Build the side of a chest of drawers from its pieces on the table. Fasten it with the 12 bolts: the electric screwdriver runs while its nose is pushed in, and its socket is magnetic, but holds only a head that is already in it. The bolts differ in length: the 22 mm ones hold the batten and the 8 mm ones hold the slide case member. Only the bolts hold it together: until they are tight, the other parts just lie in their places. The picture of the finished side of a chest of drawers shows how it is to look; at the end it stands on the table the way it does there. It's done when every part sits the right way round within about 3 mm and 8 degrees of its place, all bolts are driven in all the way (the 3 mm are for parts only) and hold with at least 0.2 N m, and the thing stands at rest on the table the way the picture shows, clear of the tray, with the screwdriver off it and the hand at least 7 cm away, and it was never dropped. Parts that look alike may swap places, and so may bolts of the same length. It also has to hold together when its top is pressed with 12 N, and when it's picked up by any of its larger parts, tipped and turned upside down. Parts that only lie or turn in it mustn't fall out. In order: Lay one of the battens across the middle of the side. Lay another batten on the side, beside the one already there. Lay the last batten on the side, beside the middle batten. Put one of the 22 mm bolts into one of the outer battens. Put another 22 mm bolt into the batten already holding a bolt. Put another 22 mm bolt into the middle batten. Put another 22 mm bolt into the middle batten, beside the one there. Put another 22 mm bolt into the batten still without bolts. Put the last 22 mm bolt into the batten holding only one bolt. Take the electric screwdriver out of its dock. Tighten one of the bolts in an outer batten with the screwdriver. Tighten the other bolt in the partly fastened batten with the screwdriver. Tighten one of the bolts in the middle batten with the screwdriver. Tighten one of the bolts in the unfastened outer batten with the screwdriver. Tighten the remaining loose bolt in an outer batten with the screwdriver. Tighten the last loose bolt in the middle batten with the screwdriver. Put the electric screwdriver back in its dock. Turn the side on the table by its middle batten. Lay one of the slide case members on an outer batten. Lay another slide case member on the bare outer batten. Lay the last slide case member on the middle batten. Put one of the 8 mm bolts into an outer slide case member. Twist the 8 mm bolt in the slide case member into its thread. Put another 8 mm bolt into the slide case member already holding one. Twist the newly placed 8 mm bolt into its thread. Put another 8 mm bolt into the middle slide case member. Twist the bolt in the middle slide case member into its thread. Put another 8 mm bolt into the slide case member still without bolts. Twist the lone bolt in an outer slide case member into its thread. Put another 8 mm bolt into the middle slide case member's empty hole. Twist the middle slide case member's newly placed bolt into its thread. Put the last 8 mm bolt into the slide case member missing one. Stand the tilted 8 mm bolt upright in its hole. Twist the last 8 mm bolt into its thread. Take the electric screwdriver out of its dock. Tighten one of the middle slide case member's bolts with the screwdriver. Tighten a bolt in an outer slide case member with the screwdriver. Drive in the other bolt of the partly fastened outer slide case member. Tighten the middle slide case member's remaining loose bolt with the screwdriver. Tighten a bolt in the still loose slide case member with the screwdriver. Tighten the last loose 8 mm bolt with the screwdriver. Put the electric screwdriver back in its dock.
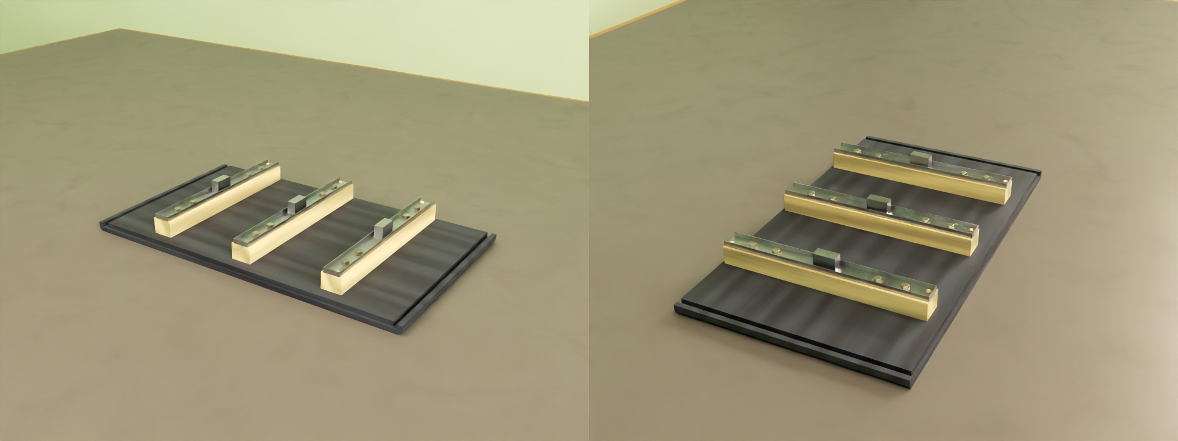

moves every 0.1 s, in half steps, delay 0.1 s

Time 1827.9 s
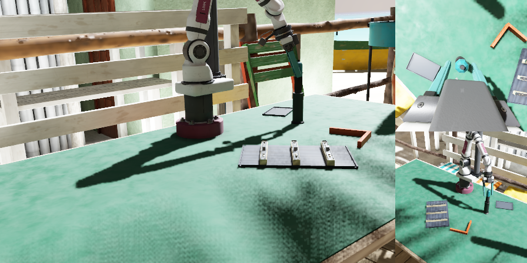C515 R590554630534594497493499400050

R506520497
hold
R500500500500498500500
hold
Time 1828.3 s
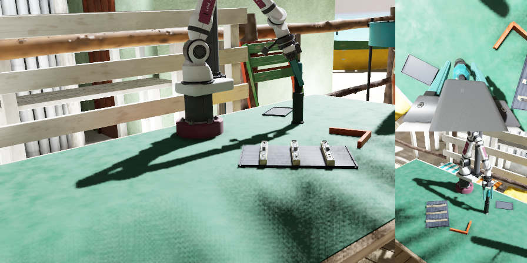C515 R593562630534594497493500400050

hold
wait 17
R500500500500500500460
R500500500500500500460
R500500500500500500460
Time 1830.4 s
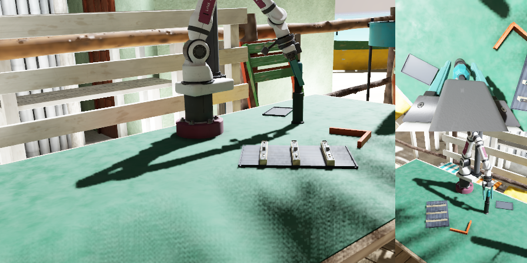C515 R593562630534594498494500400050

hold
R500500500500500500466
hold
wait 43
R500488500
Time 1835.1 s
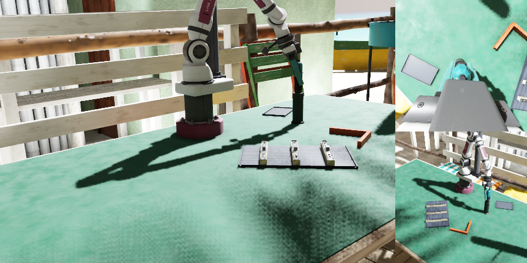C515 R593562630534594498494500400027

R500472500
R498446500
R498424500500500498500
R500406502
